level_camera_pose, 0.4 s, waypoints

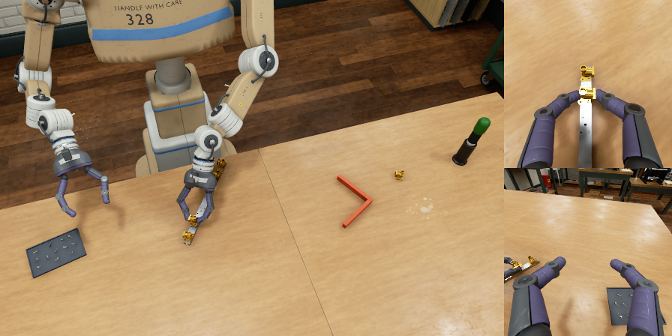R -410 945 566, 40 47 -79, -89 0 -45, 69, tips 0 -43 146, 0 43 146. L -161 1088 613, -19 75 -63, -96 -2 28, 18, tips 0 17 145, 0 -18 146. Base. Camera 1131, 1 81 59, 100 -1 0
R398736392540547421411500455069t500500500i500500500 L460772403481575437404498528018t500500500i500500500 B500500500

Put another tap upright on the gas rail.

R398736392540547421411500455070 L460774403478576438404493527003t500490496i500515494
